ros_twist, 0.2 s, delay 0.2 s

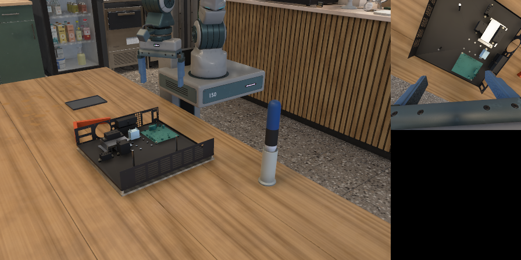R 290 -358 988, 1 -1 -100, -82 -57 0, 107. Base. Camera 1146 -868 1304, -72 54 -43, 59 81 0

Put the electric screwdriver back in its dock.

twist: {linear: {x: -0.094, y: -0.038, z: -0.013}, angular: {x: -0.03, y: 0.01, z: -0.31}}
gripper: {position: 0.110}
cmd_vel: {linear: {x: 0.000, y: 0.000}, angular: {z: 0.00}}
